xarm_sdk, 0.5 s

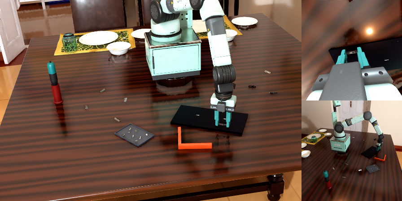R 534 107 41, 0 0 -100, -49 -87 0, 35. Camera 1885 -324 947, -87 9 -49, 14 99 -6
arm.set_servo_cartesian([534.4, 107.3, 41.0, 180.0, 0.2, -29.2])
arm.set_gripper_position(316)

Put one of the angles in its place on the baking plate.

arm.set_servo_cartesian([534.9, 107.4, 36.0, 180.1, 0.1, -28.8])
arm.set_gripper_position(244)
